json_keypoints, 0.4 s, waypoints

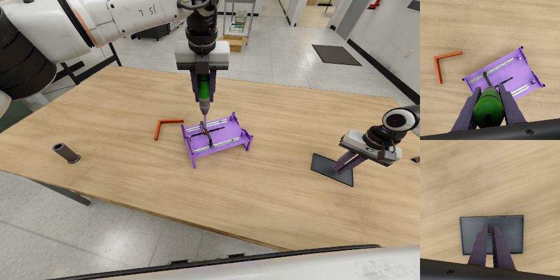R 381 -525 35, 0 0 -100, 72 70 0, 11. L 571 -25 260, 22 -2 -98, -8 -100 0, 36. Base. Head -5 50. Camera 147 -7 538, 64 -6 -76, -9 -100 0
{"right": {"points": [381.2, -524.9, 155.1, 370.1, -536.0, 35.1, 392.2, -514.5, 35.0]}, "left": {"points": [545.4, -23.6, 377.3, 568.8, -53.5, 260.0, 573.5, 2.5, 260.2]}, "base": [0.0, 0.0, 0.000], "head": [-0.088, 0.867]}

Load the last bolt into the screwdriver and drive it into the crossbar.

{"right": {"points": [376.7, -523.1, 157.1, 364.5, -535.4, 37.0, 390.2, -510.4, 37.2]}, "left": {"points": [545.6, -23.0, 377.4, 570.3, -35.5, 260.2, 572.3, -15.6, 260.2]}, "base": [0.0, -0.1, 0.000], "head": [-0.081, 0.867]}
